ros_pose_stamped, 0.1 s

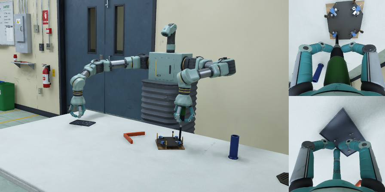R 594 -354 45, 0 0 -100, -55 83 0, 10, tips 0 -13 132, 11 6 132, -11 6 133. L 530 379 139, 8 -1 -100, -40 -92 -2, 23, tips 0 20 131, 17 -9 132, -17 -10 132. Base. Camera 1810 1041 538, -80 -57 -18, -58 81 3
right_pose: {position: {x: 0.5943, y: -0.3538, z: 0.0448}, orientation: {x: 0.290, y: -0.957, z: 0.001, w: 0.003}}
right_gripper: {position: 0.0100}
right_thumb: {thumb_x: 0.0000, thumb_y: -0.0135, thumb_z: 0.1321}
right_index: {index_x: 0.0110, index_y: 0.0063, index_z: 0.1323}
right_middle: {middle_x: -0.0111, middle_y: 0.0063, middle_z: 0.1325}
left_pose: {position: {x: 0.5300, y: 0.3793, z: 0.1390}, orientation: {x: -0.978, y: 0.204, z: -0.039, w: 0.002}}
left_gripper: {position: 0.0235}
left_thumb: {thumb_x: 0.0000, thumb_y: 0.0199, thumb_z: 0.1314}
left_index: {index_x: 0.0169, index_y: -0.0093, index_z: 0.1318}
left_middle: {middle_x: -0.0174, middle_y: -0.0098, middle_z: 0.1322}
base: {forward: 0.0000, left: 0.0000, turn_left: 0.000}

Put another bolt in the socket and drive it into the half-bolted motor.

right_pose: {position: {x: 0.5943, y: -0.3540, z: 0.0447}, orientation: {x: 0.289, y: -0.957, z: 0.001, w: 0.003}}
right_gripper: {position: 0.0102}
right_thumb: {thumb_x: 0.0000, thumb_y: -0.0136, thumb_z: 0.1321}
right_index: {index_x: 0.0111, index_y: 0.0063, index_z: 0.1323}
right_middle: {middle_x: -0.0111, middle_y: 0.0070, middle_z: 0.1318}
left_pose: {position: {x: 0.5305, y: 0.3787, z: 0.1341}, orientation: {x: -0.978, y: 0.204, z: -0.039, w: 0.001}}
left_gripper: {position: 0.0085}
left_thumb: {thumb_x: 0.0000, thumb_y: 0.0034, thumb_z: 0.1200}
left_index: {index_x: -0.0063, index_y: 0.0031, index_z: 0.1116}
left_middle: {middle_x: 0.0075, middle_y: 0.0047, middle_z: 0.1108}
base: {forward: 0.0000, left: -0.0001, turn_left: 0.000}
